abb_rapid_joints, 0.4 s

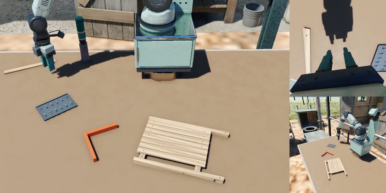R joints 93 55 12 99 -21 28 -23, 51 -522 62, 1 0 -100, 69 72 1, 36. Camera 1209 -91 915, -74 0 -67, 1 100 0
MoveAbsJ [92.9,55.5,12.0,99.4,-21.0,27.6,-23.5], vmax, fine, tool0;
g_MoveTo 36.2;

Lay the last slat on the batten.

MoveAbsJ [96.8,62.6,10.1,82.2,-15.2,36.6,-20.2], vmax, fine, tool0;
